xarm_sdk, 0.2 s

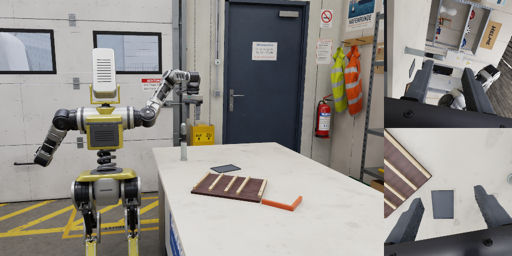R -79 -451 1073, 0 0 -100, 87 50 0, 70. L 400 73 971, 0 -100 0, 0 0 100, 40. Base. Camera -1663 -130 1301, 97 -19 -17, -20 -98 0
right.set_servo_cartesian([-78.7, -451.3, 1073.1, 179.9, 0.1, 119.9])
right.set_gripper_position(542)
left.set_servo_cartesian([399.5, 72.7, 971.3, 89.9, 0.1, -0.2])
left.set_gripper_position(309)
base.move(0.0, 0.0, 0.0)

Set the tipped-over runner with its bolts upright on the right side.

right.set_servo_cartesian([-78.8, -451.3, 1073.1, 179.9, 0.1, 119.9])
left.set_servo_cartesian([399.4, 72.7, 971.4, 90.0, 0.1, -0.2])
base.move(-63.1, 0.0, -0.1)
